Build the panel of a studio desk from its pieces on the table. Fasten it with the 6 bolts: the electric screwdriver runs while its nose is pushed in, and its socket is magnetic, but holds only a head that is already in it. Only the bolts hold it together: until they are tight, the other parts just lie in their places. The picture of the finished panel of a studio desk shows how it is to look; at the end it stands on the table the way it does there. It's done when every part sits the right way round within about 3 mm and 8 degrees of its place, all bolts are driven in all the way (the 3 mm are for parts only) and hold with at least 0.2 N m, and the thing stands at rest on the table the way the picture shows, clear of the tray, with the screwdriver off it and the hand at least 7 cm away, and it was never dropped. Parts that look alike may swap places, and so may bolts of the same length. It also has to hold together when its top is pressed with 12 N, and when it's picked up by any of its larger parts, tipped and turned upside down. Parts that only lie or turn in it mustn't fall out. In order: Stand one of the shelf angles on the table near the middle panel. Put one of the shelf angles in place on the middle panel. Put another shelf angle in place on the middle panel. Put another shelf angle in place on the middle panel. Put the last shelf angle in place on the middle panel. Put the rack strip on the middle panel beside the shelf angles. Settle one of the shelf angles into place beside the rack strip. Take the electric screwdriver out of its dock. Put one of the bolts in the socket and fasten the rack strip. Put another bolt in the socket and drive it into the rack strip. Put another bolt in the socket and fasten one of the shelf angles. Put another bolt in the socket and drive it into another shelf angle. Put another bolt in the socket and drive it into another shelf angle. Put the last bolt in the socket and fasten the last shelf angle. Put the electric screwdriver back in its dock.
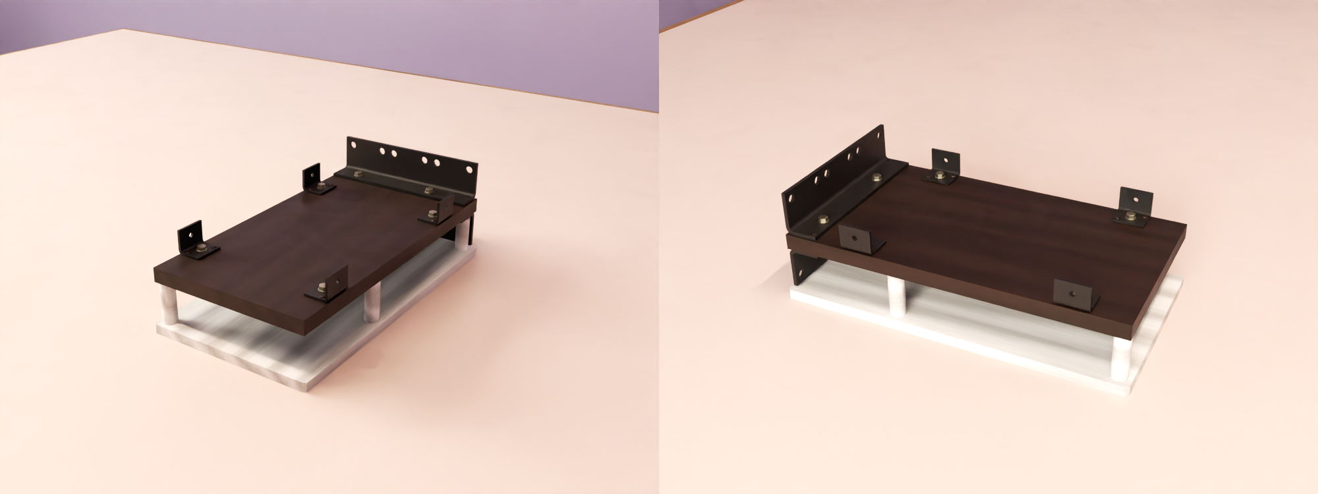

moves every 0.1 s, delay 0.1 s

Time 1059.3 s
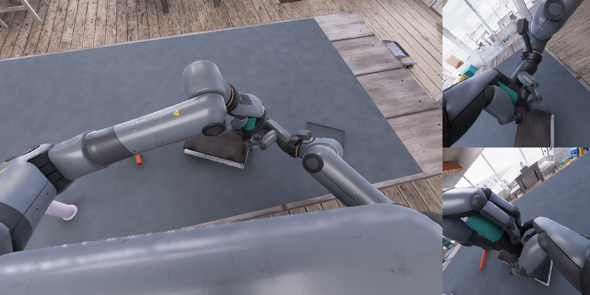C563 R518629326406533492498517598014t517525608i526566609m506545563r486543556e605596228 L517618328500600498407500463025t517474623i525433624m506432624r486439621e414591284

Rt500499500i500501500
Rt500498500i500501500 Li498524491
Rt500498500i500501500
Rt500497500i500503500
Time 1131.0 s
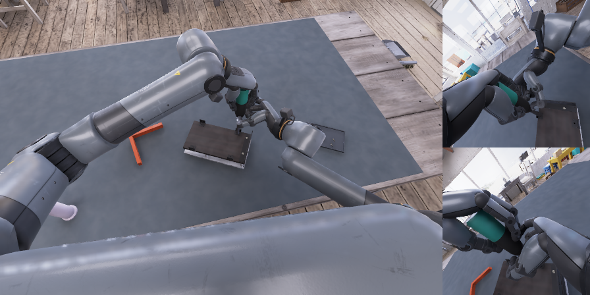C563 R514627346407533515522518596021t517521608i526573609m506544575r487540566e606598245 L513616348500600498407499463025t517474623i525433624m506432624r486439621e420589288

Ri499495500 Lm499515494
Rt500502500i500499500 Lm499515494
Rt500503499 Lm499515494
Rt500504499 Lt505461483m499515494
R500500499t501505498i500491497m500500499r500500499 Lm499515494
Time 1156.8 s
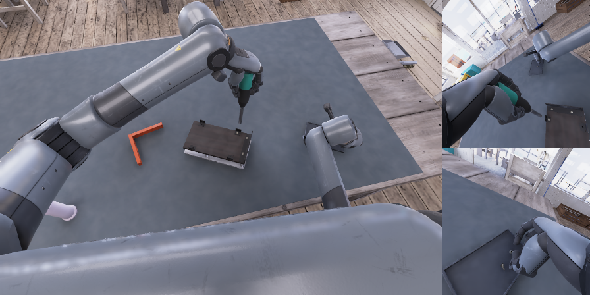C563 R608666345499597525600499510003t517532608i525560609m506543575r487540567e571617241 L515607352500600498407499463025t517474623i525433624m506432624r486439621e423584293

Lm499515494
Lm499515494
R500500500 Lm499515494
Lm499515494
Lm499515494
Lm499515494
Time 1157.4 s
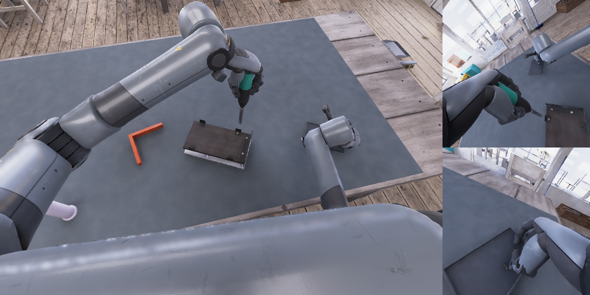C563 R608668345499597525600499510003t517532608i525560609m506543575r487540567e571617241 L515606352500600498407499463025t517474623i525433624m506432624r486439621e423584293

Lm499515494
Lm499515494
Lm499515494
Lm499515494
Lm499515494
Lm499515494
Lm499515494
R500500499 Lm499515494
R501501499 Lm499515494
Lm499515494
R500502500 Lm499515494
Lm499515494
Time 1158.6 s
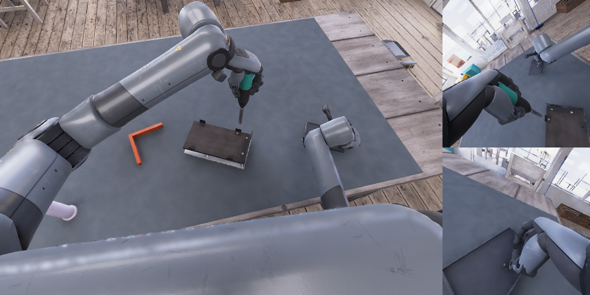C563 R608668345499597525600499510003t517532608i525560609m506543575r487540567e571617241 L515606352500600498407499463025t517474623i525433624m506432624r486439621e423584293

R500502500 Lm499515494
R500502500 Lm499515494
Lm499515494
R500502499 Lm499515494
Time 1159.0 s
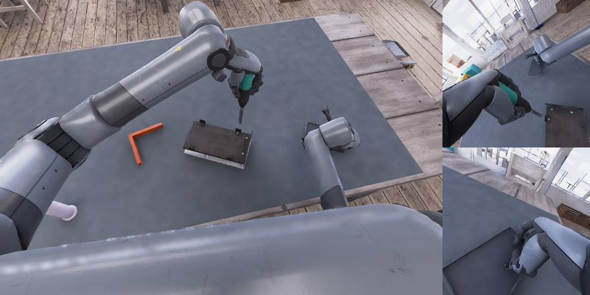C563 R608669345499597526600499510003t517532607i525560609m506543575r487540567e571617242 L515606352500600498407499463025t517474623i525433624m506432624r486439621e423584293

R500503499 Lm499515494
R500500500 Lm499515494
Rt500500501 Lm499515494
Lm499515494
Lm499515494
R500500499 Lm499515494
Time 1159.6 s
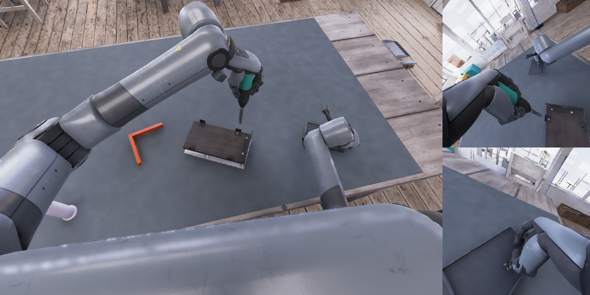C563 R608669345498597526600499510003t518533607i525560609m506543575r487540567e571617242 L515606352500600498407499463025t517474623i525433624m506432624r486439621e423584293

Lt507461483m499515494
Lm499515494
Rt500504500i500495500 Lt506461483m499515494
Lm499514494
Rt500504500i500495500 Lm499514494
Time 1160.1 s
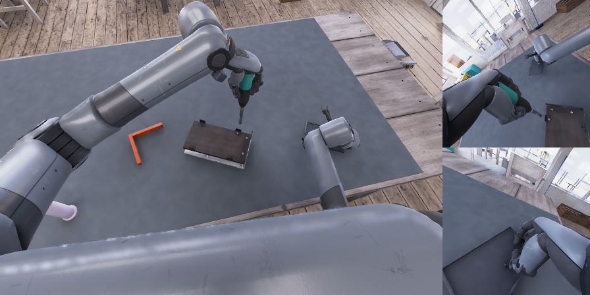C563 R608669345498597525600499510000t518534608i525558609m506543575r487540567e571617241 L515606352500600498407499463025t518474624i525433624m506432624r486439621e423584293

Rt500503500i500495500 Lm499514494
Rt499503500i499495500 Lm499514494
Rt500503500 Lm499514494
Rt500503500 Lm499514494
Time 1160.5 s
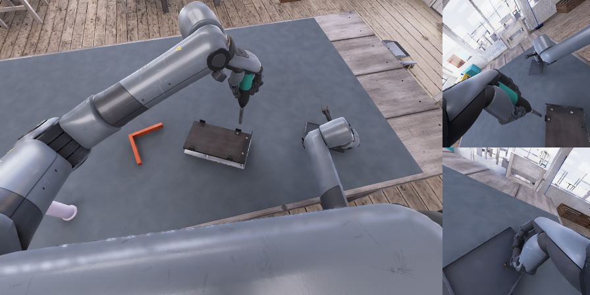C563 R608669345498597525600499510000t517538607i524552609m506543575r487540567e571617241 L515606352500600498407499463025t518474624i525433624m506432624r486439621e423584293

R500501500t500501500 Lm499514494
Rt500501499i500497498m500500499r500500499 Lm499514494
Rm500500497r500500497 Lt504461483m499514494
Lm499514494
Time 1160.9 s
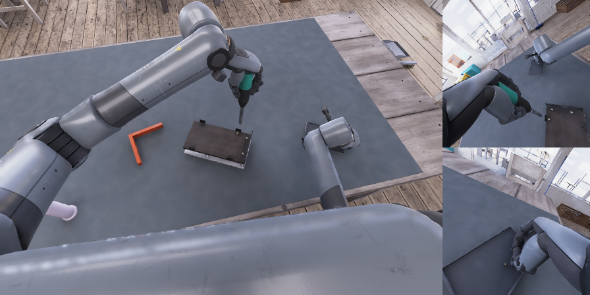C563 R608669345499597526600499510000t517539607i524551609m506543575r487540566e571617242 L515606352500600498407499463025t518474624i525433624m506432624r486439621e423584293

Rm500500497r500500497 Lm499514494
Rm500500497 Lm499515494
Rr500501498 Lt506461483m499515494
Lm499515494
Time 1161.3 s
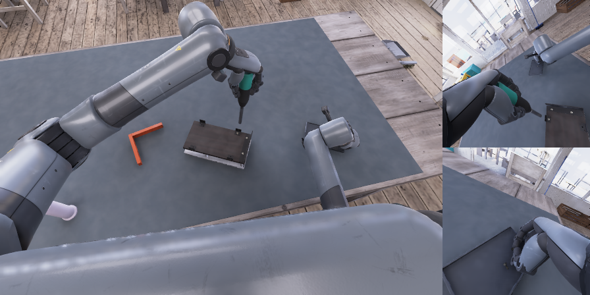C563 R608669345498597525600499510000t517539607i524551609m506544570r487541562e571617242 L515606352500600498407499463025t517474623i525433624m506432624r486439621e423584293

Rt501503499i500496498m500500499e471505505 Lm499515494
Rm500501498r500500498 Lm499515494
Lm499515494
Rm500500498 Lm499515494
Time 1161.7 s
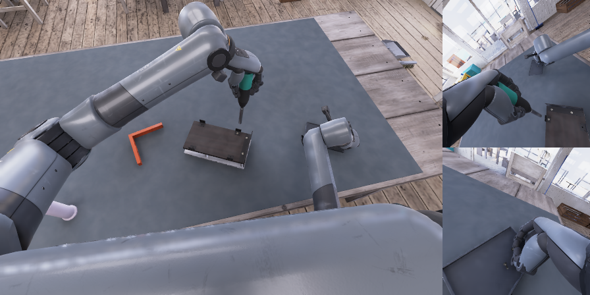C563 R608669345498597525600499510000t517539607i524550609m506544568r487541560e564618243 L515607352500600498407499463025t517474623i525433624m506432624r486439621e423584293

Rr500501499 Lm499515494
Rm500500499 Lm499515494
Lm499515494
Lm499515494
Lm499515494
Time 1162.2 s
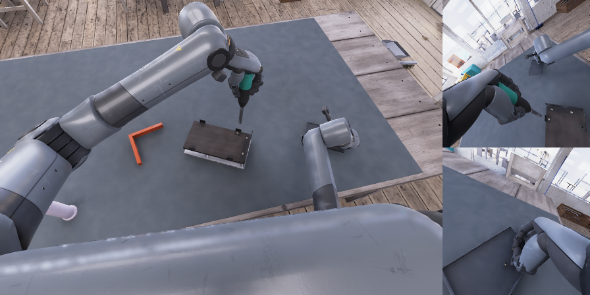C563 R608669345499597526600499510000t517539607i524550609m506544566r487542559e564618243 L515607352500600498407499463025t517474623i525433624m506432624r486439621e423584293

Lm499515494
Lm499515494
Lm499515494
Lm499515494
Lm499515494
Lt507461483m499515494
Lm499515494
Lm499515494
Lm499514494
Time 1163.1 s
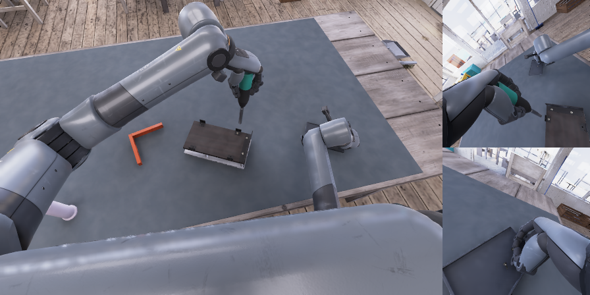C563 R608669345499597525600499510000t517539607i524550609m506544566r487542559e564618243 L515607352500600498407499463025t518474623i525433624m506432624r486439621e423584293

Lt505461483m499514494
Lm499514494
Lm499514494
Lm499514494
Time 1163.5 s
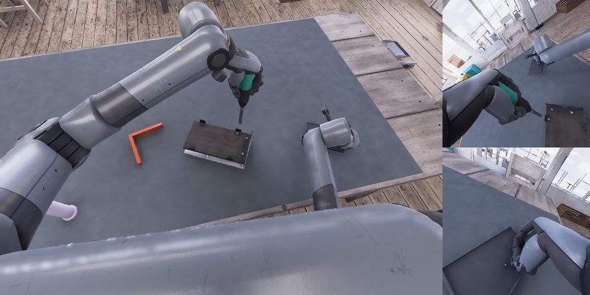C563 R608669345499597525600499510000t517539607i524550609m506544566r487542559e564618243 L515607352500600498407499463025t518474623i525433624m506432624r486439621e423584293

Lm499514494
Lm499514494
Lm499514494
Lm499514494
Lm499514494
Lm499514494
Lm499514494
Lm499514494
Lm499514494
Lm499514494
Lm499514494
Lm499514494
Lm499514494
Lt505461483m499514494
Lm499514494
Lm499514494
Lm499514494
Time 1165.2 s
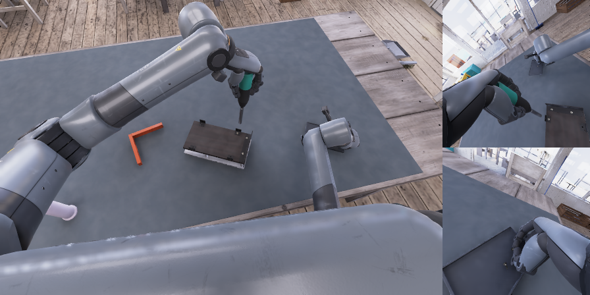C563 R608669345499597525600499510000t517539607i524550609m506544566r487542559e564618243 L515607352500600498407499463025t517474623i525433624m506432624r486439621e423584293

Lm499515494
Lm499515494
Lm499515494
Lm499514494
Lm499514494
Lm499515494
Lm499515494
Lm499515494
Lm499514494
Lm499514494
Lm499515494
Lm499515494
Lm499515494
Lm499514494
Lm499514494
Lm499515494
Lm499515494
Lm499514494
Lm499514494
Lm499514494
R500496500e503500499 Lm499515494
R500488500e510499497 Lm499515494
R499481498502498503500e519496489 Lm499514494
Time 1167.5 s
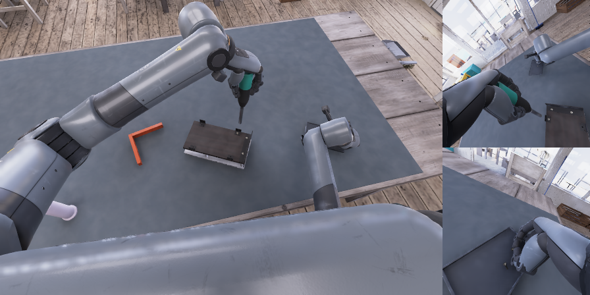C563 R608667345499597525600499510000t517539607i524550609m506544566r487542559e565618242 L515607352500600498407499463025t517474623i525433624m506432624r486439621e423584293

R496479494507492509500e525493476 Lm499514494
R493479491511486515500 Lm499514494
R490482489513483518500 Lm499515494
R488484488514482520500e516487463 Lm499515494
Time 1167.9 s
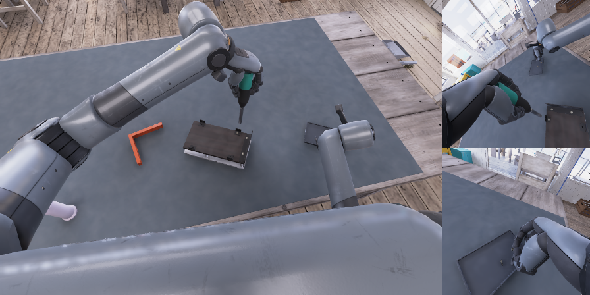C563 R604658342475590536595515528000t517539607i524550609m506544566r487542559e573615230 L515606352500600498407499463025t517474623i525433624m506432624r486439621e423584293

R485486486513481521500 Lm499514494
R480487485512481522500 Lm499514494
R474489484511481523500 Lm499514494
R469490483509481524500 Lm499515494
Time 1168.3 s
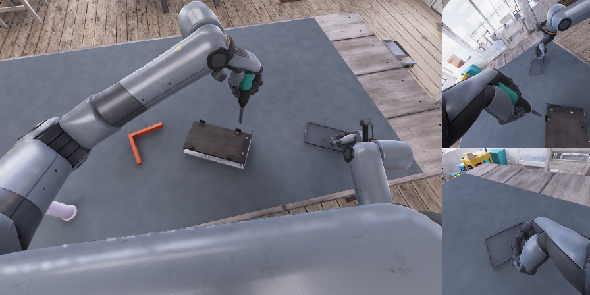C563 R596653336443572539578533553000t517539607i524550609m506544566r487542559e580609218 L515606352500600498407499463025t517474623i525433624m506432624r486439621e423584293

R463493483507481524500 Lm499515495
R459495484505482523500 L503498493500497500500m499514495
R457497485504483522500 L511496480500490500500m499515494
R456499484502484521500i500496498 L518494467500485500500m499515494
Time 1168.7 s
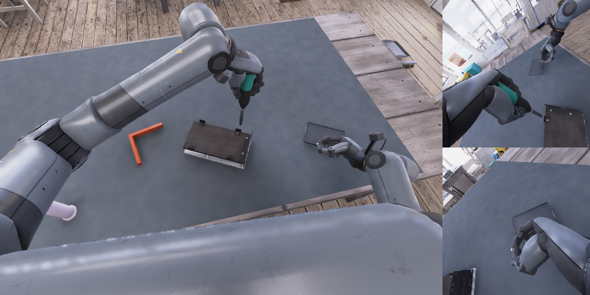C563 R577650328411541523542550576000t517539607i524550609m506544566r487542559e589602211 L517606348500600497410499457025t517474623i525433624m506431624r486439621e423585292

R456501483500485520500 L522492458500482500500m499515494
R455501484500486518500 L524491454501480500500m499515494
R454502486499487517500t502504498i500496497 L525491455501480500500i499524491m499515494
R454503486498487517500 L524492460500482500500m499515494
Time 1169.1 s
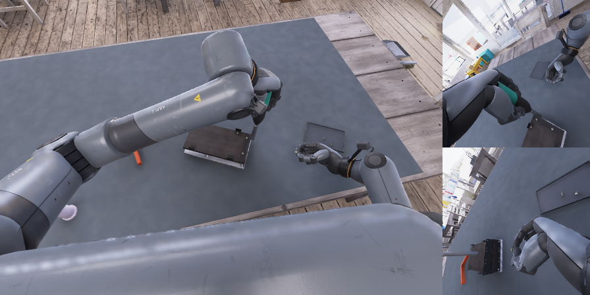C563 R557650321401514503511557581000t517539607i524549609m506544566r487542559e587604214 L527603329501600498426499433025t517474623i525433624m506431624r486439621e429591289

R455504486498487516500 L520495467499485500500m499515494
R457504487498488515500 L514500473500489500500m499515494e514497505
R464502490498490512500 L507506483m499515494e502493507
R474501493499493508500 L502508491m499515494
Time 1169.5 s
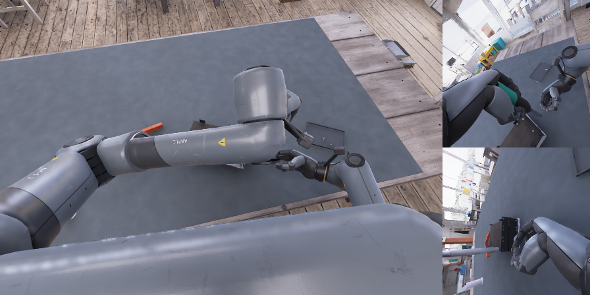C563 R539650315401492486484559579000t517539607i524549609m506544566r487542559e583608218 L533603317501600499438499422025t517474623i525433624m506431624r486439621e435591291

R487500497 L500504498499500500500t507461483m499515494
L500500500m499515494
Lm499515494
Lt506461483m499515494
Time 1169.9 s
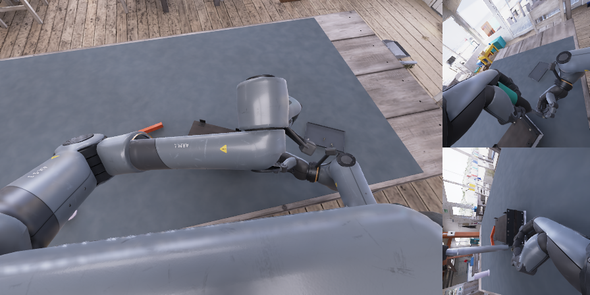C563 R536650314402489483480559578000t517539607i524549609m506544566r487542559e582608219 L533604316501600498438499422025t518474623i525433624m506432624r486439621e435592290

Lm499514494
Lt505461483m499514494
Lm499514494
Lm499514494
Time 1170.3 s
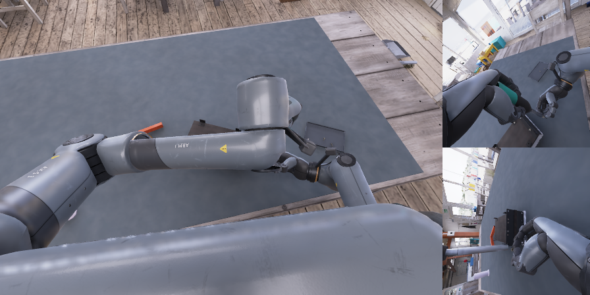C563 R536650314402489483480559578000t517539607i524549609m506544566r487542559e582608219 L533604316501600498438499422025t518474623i525433624m506432624r486439621e435592290

Lm499514494
Lm499514494
Lm499514494
Lm499514494
Lm499514494
Lm499514494
Lm499514494
Lm499514494
Lm499514494
Lm499514494
Lm499514494
Lm499514494
Lm499514494
Lm499514494
Lm499514494
Lm499514494
Lm499514494
Lm499514494
Lm499514494
Lm499514494
Lm499514494
Lm499514494
Lm499514494
Lm499514494
Lm499514494
Lm499514494
Lm499514494
Lm499514494
Lm499514494
Lt505461483m499514494
L500499499m499514494
L501500498m499514494
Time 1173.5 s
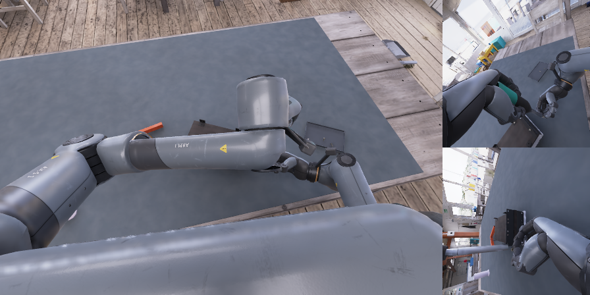C563 R536650314402489483480559578000t517539607i524549609m506544566r487542559e582608219 L533604316501600498438499422025t517474623i525433624m506432624r486439621e435592290

L501501496m499515494
L502502495m499515494
L501501496m499515494
L500501498m499515494
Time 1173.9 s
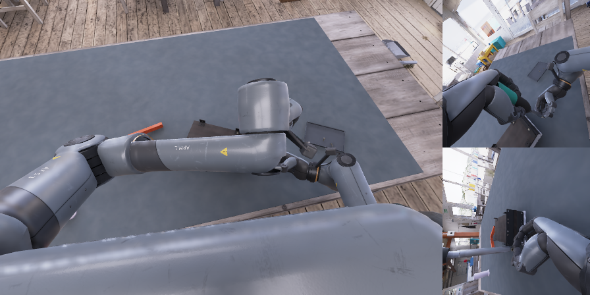C563 R536650314402489483480559578000t517539607i524549609m506544566r487542559e582608219 L534605315501600498438499422025t517474623i525433624m506431624r486439621e435592290

Lm499515494
L499500500m499515494
L499500500m499515494
L500500499m499515494
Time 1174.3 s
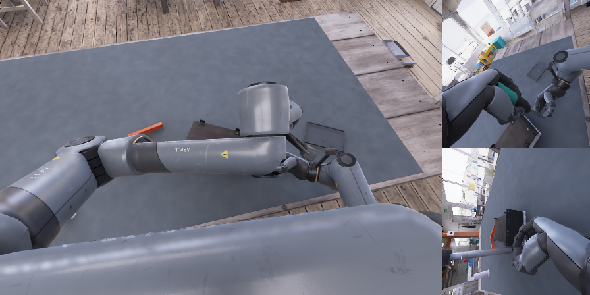C563 R536650314402489483480559578000t517539607i524549609m506544566r487542559e582608219 L534606314501600498438499422025t517474623i525433624m506431624r486439621e435592290

L500500499m499515494
L500500500t506461483m499515494
L500501500m499515494
Lm499515494
